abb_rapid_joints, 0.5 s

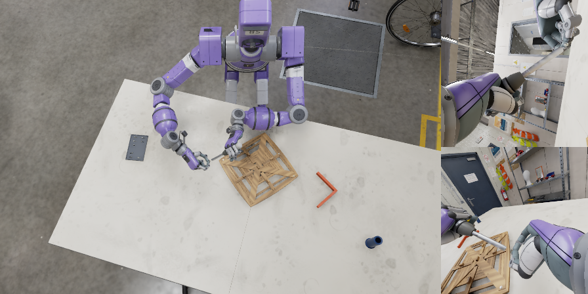R joints 65 56 -34 88 112 -49 8, 561 -201 113, -14 81 -57, 98 17 0, 0, tips 18 41 106, 19 53 107, 7 45 62, -10 43 56. L joints 88 11 -83 104 -39 -84 38, 592 -63 204, 87 37 -32, -49 60 -64, 0, tips 35 -63 103, 20 -37 69, 5 -35 68, -9 -33 62. Torso joints 354. Base. Camera 1170 -88 1689, -40 -4 -92, -1 100 -3
T_ROB_R: MoveAbsJ [65.0,55.9,-34.2,87.8,111.8,-49.5,7.8], vmax, fine, tool0;
T_ROB_R: g_MoveTo 0.0;
T_ROB_R: Set_thumb [17.9,41.0,105.6];
T_ROB_R: Set_index [19.0,53.4,107.4];
T_ROB_R: Set_middle [6.8,44.7,62.4];
T_ROB_R: Set_ring [-10.0,42.8,55.9];
T_ROB_L: MoveAbsJ [88.2,11.1,-83.0,104.3,-38.6,-84.5,37.7], vmax, fine, tool0;
T_ROB_L: g_MoveTo 0.0;
T_ROB_L: Set_thumb [35.4,-63.2,102.7];
T_ROB_L: Set_index [19.8,-36.6,68.8];
T_ROB_L: Set_middle [5.4,-35.5,68.4];
T_ROB_L: Set_ring [-9.3,-32.8,62.3];
Set_torso [354.2];
Set_base [0.0,0.0,0.0];

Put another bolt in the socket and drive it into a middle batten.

T_ROB_R: MoveAbsJ [64.9,55.9,-34.2,88.1,111.7,-49.3,8.0], vmax, fine, tool0;
T_ROB_R: Set_thumb [18.3,44.3,103.8];
T_ROB_R: Set_index [19.3,50.5,106.0];
T_ROB_R: Set_middle [6.8,44.8,62.3];
T_ROB_R: Set_ring [-9.9,42.0,56.5];
T_ROB_L: MoveAbsJ [88.2,11.1,-82.8,104.5,-38.4,-84.5,37.7], vmax, fine, tool0;
T_ROB_L: Set_thumb [34.0,-64.3,102.3];
T_ROB_L: Set_index [21.1,-46.5,56.8];
T_ROB_L: Set_middle [5.0,-44.5,59.4];
T_ROB_L: Set_ring [-9.4,-40.8,53.7];
Set_base [0.1,0.1,0.0];
